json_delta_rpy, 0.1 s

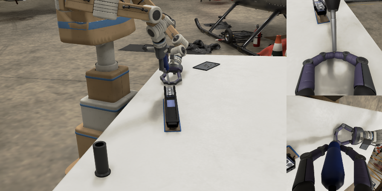R 395 -60 116, -8 49 -87, -15 86 49, 26, tips 0 -22 146, 0 21 146. L 385 0 4, 15 -85 -50, -98 -18 1, 0, tips 0 7 130, 0 -5 130. Base. Camera 1042 -1380 558, -47 80 -37, 87 49 -6

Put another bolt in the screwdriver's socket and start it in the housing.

{"right": {"position": {"x": -0.5, "y": 0.3, "z": -1.3}, "grip": 0.09}}
